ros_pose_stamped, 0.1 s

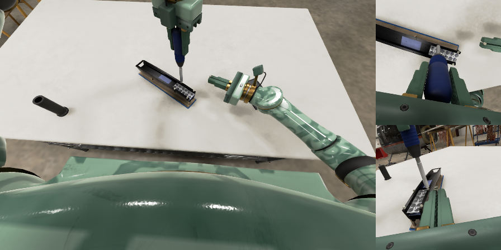R 500 -66 110, 43 90 -8, 90 -43 0, 2. L 516 53 223, 0 0 -100, -50 -86 0, 32. Base. Camera 164 4 490, 36 2 -93, 7 -100 0
right_pose: {position: {x: 0.5004, y: -0.0655, z: 0.1102}, orientation: {x: -0.622, y: -0.391, z: -0.574, w: 0.362}}
right_gripper: {position: 0.0016}
left_pose: {position: {x: 0.5163, y: 0.0526, z: 0.2231}, orientation: {x: 0.966, y: -0.260, z: 0.001, w: 0.000}}
left_gripper: {position: 0.0325}
base: {forward: 0.0000, left: 0.0000, turn_left: 0.000}

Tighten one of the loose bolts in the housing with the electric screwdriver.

right_pose: {position: {x: 0.5002, y: -0.0657, z: 0.1102}, orientation: {x: -0.622, y: -0.391, z: -0.574, w: 0.362}}
right_gripper: {position: 0.0000}
left_pose: {position: {x: 0.5172, y: 0.0533, z: 0.2239}, orientation: {x: 0.966, y: -0.260, z: 0.001, w: -0.001}}
left_gripper: {position: 0.0005}
